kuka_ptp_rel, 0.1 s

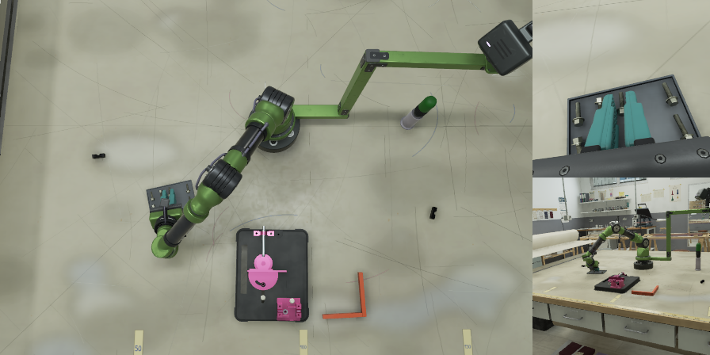R joints 27 56 -16 83 -51 95 -66, 228 -333 24, -76 -12 -64, -16 99 0, 14. Camera 417 -34 1364, -18 1 -98, 0 100 1

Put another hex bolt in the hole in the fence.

PTP_REL {A1 -0.07, A2 -0.77, A3 -0.02, A4 0.15, A5 -0.05, A6 0.53, A7 -0.68}
GRIP(0.0)
